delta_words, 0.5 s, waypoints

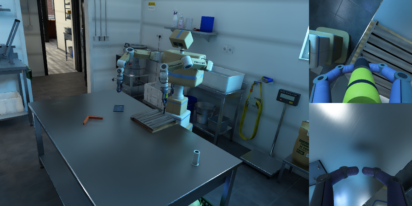R -310 804 2265, -1 100 0, 30 0 95, 6, tips 0 -12 130, 0 11 131. L 147 736 1896, 13 99 -3, -33 1 -94, 24, tips 0 22 130, 0 -18 129. Base. Camera 894, 3 37 93, 100 -7 0

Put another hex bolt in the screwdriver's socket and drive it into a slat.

R near 1 close 1t500501500i500500500 L left 1 away 2 tipaway 0 close 14t500481489i500529478 B500500499
